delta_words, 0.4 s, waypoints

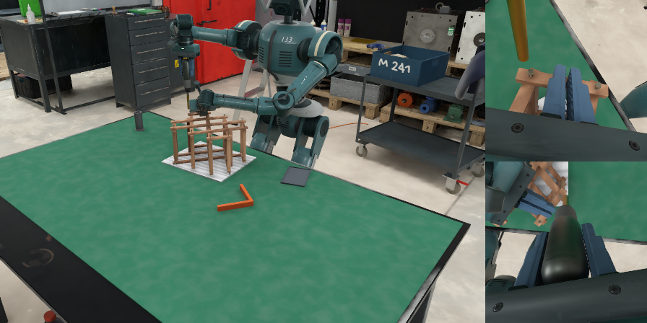R -234 468 1791, 0 100 1, -93 0 36, 34. L -188 635 1790, -24 52 82, 96 0 28, 4. Base. Camera 821, 0 44 90, 100 -1 0

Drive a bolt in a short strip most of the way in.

R right 1 near 1 close 34 L down 6 away 1 tipnear 1 tipright 1 open 3 B500500500
